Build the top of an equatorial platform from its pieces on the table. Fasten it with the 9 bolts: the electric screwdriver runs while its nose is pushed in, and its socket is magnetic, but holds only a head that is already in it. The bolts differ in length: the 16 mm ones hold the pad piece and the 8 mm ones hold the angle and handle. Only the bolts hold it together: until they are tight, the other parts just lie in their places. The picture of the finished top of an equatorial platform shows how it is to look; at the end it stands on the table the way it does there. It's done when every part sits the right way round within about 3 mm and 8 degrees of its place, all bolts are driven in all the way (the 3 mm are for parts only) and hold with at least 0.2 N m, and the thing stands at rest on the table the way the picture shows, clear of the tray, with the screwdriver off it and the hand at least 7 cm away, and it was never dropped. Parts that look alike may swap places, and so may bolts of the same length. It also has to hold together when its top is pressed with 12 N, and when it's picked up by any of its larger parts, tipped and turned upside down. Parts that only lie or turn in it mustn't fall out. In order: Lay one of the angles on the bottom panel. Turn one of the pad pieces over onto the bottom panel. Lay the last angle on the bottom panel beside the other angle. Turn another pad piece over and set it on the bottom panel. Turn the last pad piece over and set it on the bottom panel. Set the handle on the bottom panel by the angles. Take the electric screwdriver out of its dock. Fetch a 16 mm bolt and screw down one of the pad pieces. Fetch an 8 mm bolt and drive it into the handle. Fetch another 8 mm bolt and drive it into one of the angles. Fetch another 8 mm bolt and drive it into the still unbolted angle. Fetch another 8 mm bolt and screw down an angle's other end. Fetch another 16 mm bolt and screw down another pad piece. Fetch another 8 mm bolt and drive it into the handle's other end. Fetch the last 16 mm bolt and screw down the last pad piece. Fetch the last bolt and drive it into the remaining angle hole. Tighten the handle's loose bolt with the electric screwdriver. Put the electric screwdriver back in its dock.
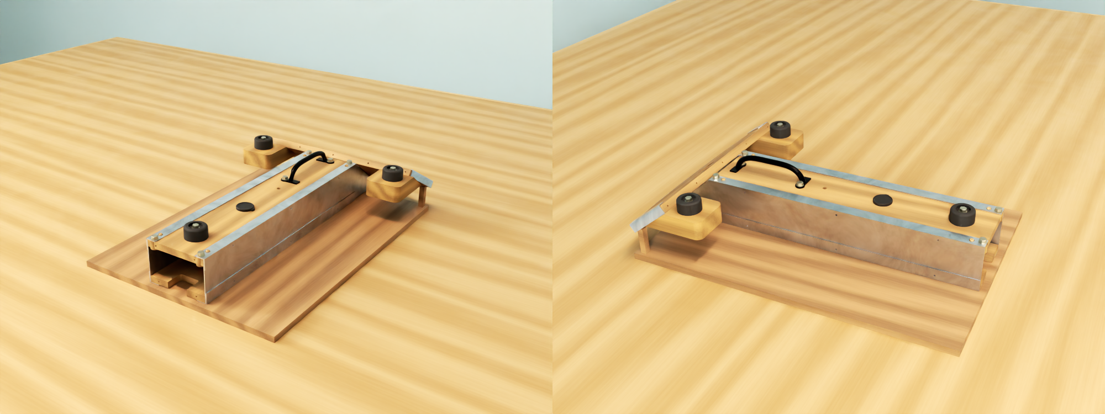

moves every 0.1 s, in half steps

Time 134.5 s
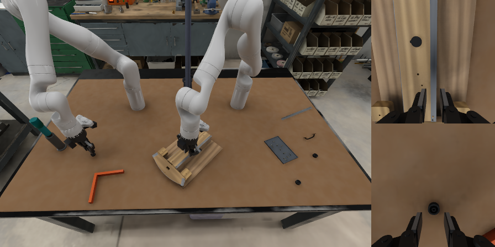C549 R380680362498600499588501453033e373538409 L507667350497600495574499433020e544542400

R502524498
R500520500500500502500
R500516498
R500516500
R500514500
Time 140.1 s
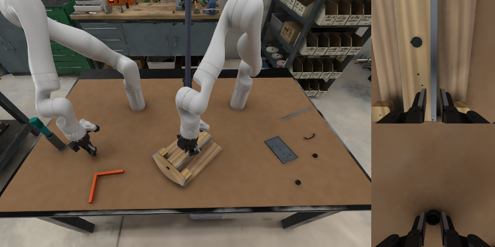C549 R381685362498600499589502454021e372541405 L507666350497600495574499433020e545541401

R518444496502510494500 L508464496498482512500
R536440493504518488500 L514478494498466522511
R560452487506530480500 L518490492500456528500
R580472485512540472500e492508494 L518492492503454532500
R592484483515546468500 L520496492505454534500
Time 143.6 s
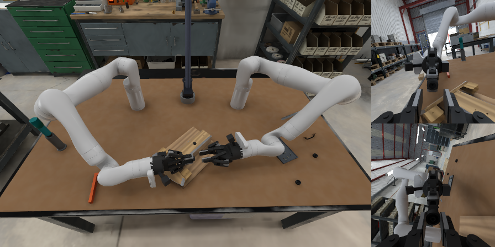C549 R505655336597500523505597478021e384600357 L521656344402504482483518597031e642594371

hold
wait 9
L496500498
L484500496
L476500494
L476500494500498502500
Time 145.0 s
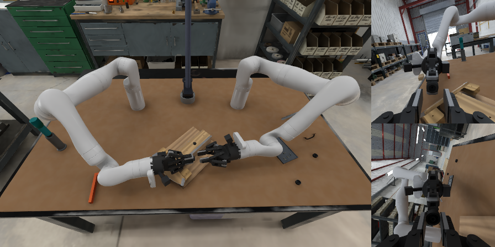C549 R505655336597500523505597478021e384600357 L518656343402504482483518597031e640594370

L482500494
L482500498500500500500
L484498496
L488500496
L492500498
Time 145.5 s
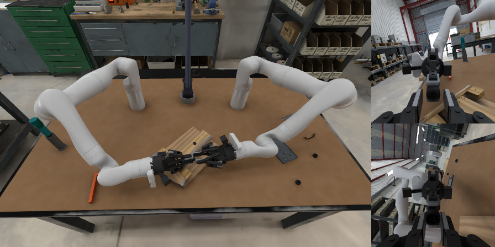C549 R505655336597500523505597478021e384600357 L513656342402503481482518597031e637596368

hold
hold
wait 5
L500500500500500500487
hold
hold
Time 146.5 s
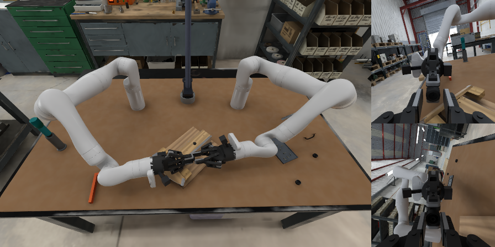C549 R505655336597500523505597478021e384600357 L513656342402503481482518597024e637596368

hold
hold
hold
L500500500500500500496
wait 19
R500500500500500500515
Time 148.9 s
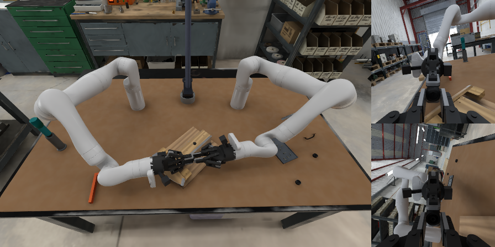C549 R505655336597500523505597478021e384600357 L513656342402503481482518597021e637596368

R500500500500500500512
hold
hold
hold
hold
hold
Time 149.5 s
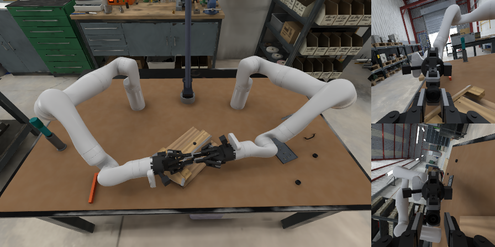C549 R505655336597500523505597478033e384600357 L513656342402503481482518597021e637596368

R486500498
R468500495
R448498493500500504500
R436494497498500510500
R424488509494500520500 L498500498504500494500
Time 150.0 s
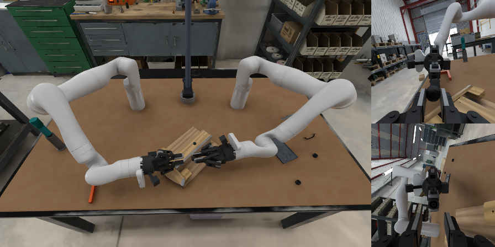C549 R493655335597506523500597477033e379596360 L513656342402504481482517597021e637596368

R414484519493500532500 L494504498508500484500
R412476529493498540500 L490506496512500472500
R411476533491498544500 L488508494517500460500
R421478533491500542500 L488508492519498456500e418362527
R432482527493500536500 L490506494517496460500e400370532
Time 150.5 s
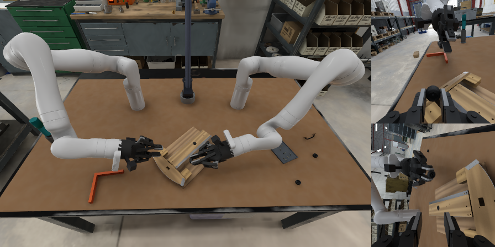C549 R471649343589540520466589470033e377563377 L510657340408535483485509598021e625572372

R442484525494498530500 L492508496515496464500e391386534
R446486521494498528500 L492504496513498468500e391404536
R454488519496498526500 L492504494512498472500e399424536
R460490517496498524500 L494506494510496474500e409440535
R460490519496498522500 L492506496510496474500e413448535
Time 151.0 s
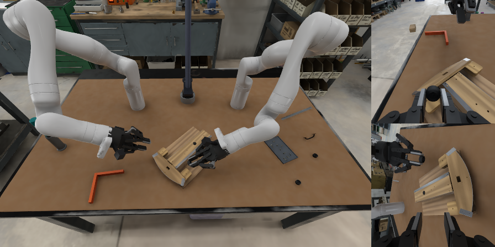C549 R458646348577561519447578466033e384545391 L508658339421559486483502599021e599549380

R460488519496498522500 L494504498510496474500e413454537
R458488517496500520500 L496504496510496476500e413462537
R462488515494500520500 L494504496510498476500
R460490515496500522500 L492504496510498476500e415476535
R462488517496498522500 L494504496510496474500
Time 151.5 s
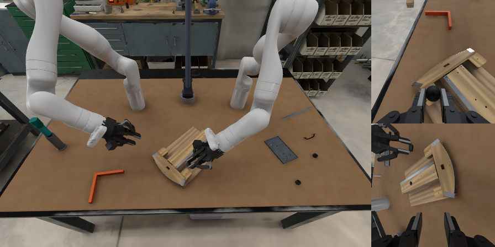C549 R447643352564575516433565463033e390534402 L506658338436576489480497598021e577540389

R460490517496500520500 L494504498510496474500e413488535
R458490517496500522500 L494506496508496474500e411494535
R456488517496500522500 L494506498508496474500e411500533
R460486517494498522500 L494508498510494474500e412508531
R458488517496500522500 L494508498510494472500e408516529
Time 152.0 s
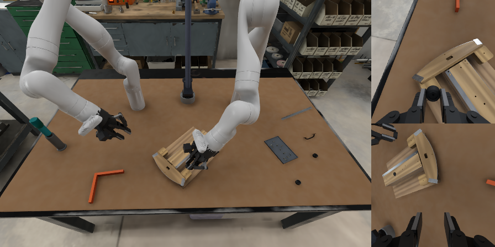C549 R436640357548587512422549461033e397526413 L504659336456589493474495596021e555539398

R464488515496500520500 L494510498509494468500e400526530
R464490515496500520500 L492508496509494466500e394538528
R466492515496498518500 L492510496511494466500e392552524
R470492512498498514500 L492512496511492462500e390568518
R476494508498500512500 L492512496511492458500
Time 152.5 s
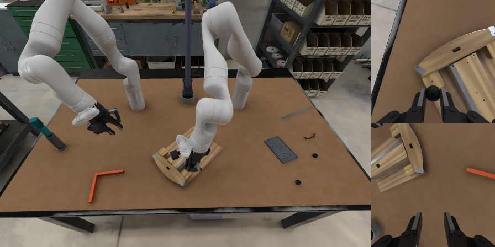C549 R427637360535593510416536459033e403522421 L501660335485599499465495594021e528549405

R482494506498500510500 L492522498509492462500
R488496504498500508500 L496536500508494472500
R492498502 L498546500506498484500
L500540500
L500528500
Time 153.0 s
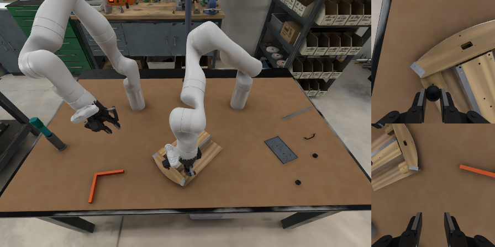C549 R424636361530595509414531459033e405521424 L500668334503600504462498592021e516563403

L500518500500500500500
L500510500
L500506500
hold
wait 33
L500502500
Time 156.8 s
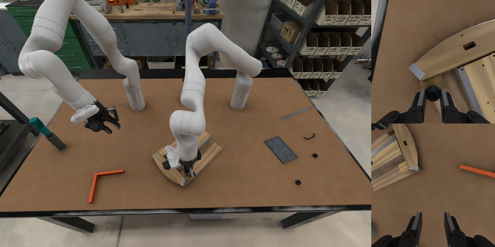C549 R425637361530595509414531459033e405521424 L500670334503600504462498592021e516564403

L498506500
L498510500502500500500
L498510498
L500506498
L500506500
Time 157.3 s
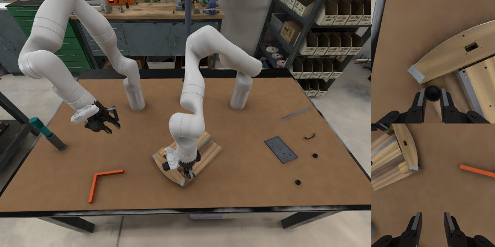C549 R425637361530595509414531459033e405521424 L499671334503600505462497592021e515565401

L500506500
hold
hold
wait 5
L500500500500500500514
hold
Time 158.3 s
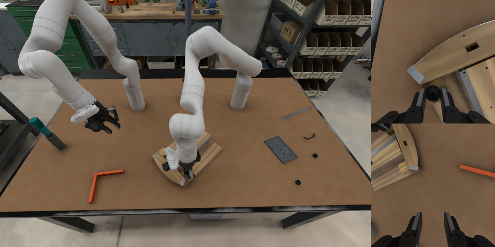C549 R425637361530595509414531459033e405521424 L499672334503600505462497592033e515566401

L500500500500500500508
hold
L500494500
L500480500
L498470498
